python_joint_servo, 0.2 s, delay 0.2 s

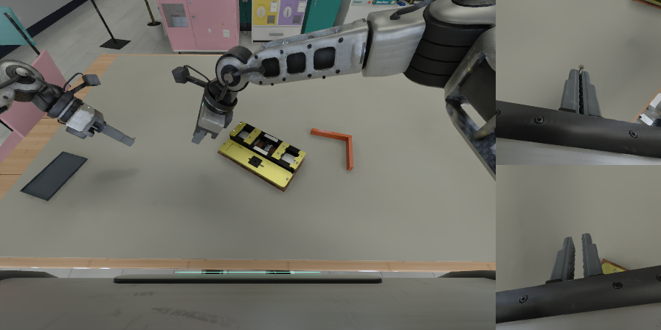R joints 93 8 -107 86 -75 42 162, 428 131 118, 0 54 -84, 100 0 0, 12. L joints 58 70 -66 87 -67 76 -35, 435 331 91, 0 -54 -84, -69 -61 39, 2. Torso joints 368. Base. Head 0 57. Camera 110 0 468, 55 0 -84, 0 -100 0
right.servo_j([1.629, 0.140, -1.869, 1.507, -1.312, 0.740, 2.820])
right.gripper.move(0.012)
left.servo_j([1.009, 1.229, -1.156, 1.511, -1.171, 1.321, -0.614])
left.gripper.move(0.002)
torso.move(0.368)
base.move(0.000, 0.000, 0.000)
head.move(0.000, 0.994)

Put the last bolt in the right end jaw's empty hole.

right.servo_j([1.531, -0.042, -1.779, 1.264, -1.271, 0.683, 2.726])
left.servo_j([0.920, 1.168, -1.068, 1.560, -1.071, 1.255, -1.244])
left.gripper.move(0.003)
